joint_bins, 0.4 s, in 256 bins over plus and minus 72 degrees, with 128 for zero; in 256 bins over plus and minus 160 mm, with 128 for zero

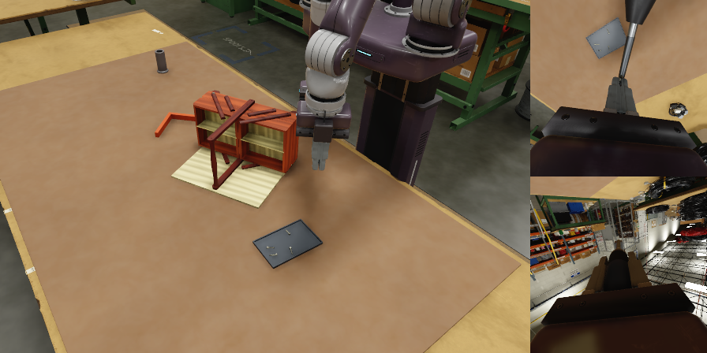R joints -48 39 49 100 -1 -90 0, 382 168 300, 66 74 -15, -75 67 0, 34. L joints 11 33 18 92 1 37 36, 474 268 296, -1 -1 -100, -74 67 0, 2. Torso joints 849. Base. Camera 944 729 802, -45 -62 -64, -80 59 0

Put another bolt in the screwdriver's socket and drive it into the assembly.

128 128 128 128 128 128 128 0 129 131 127 124 128 130 127 0 128 128 128 128
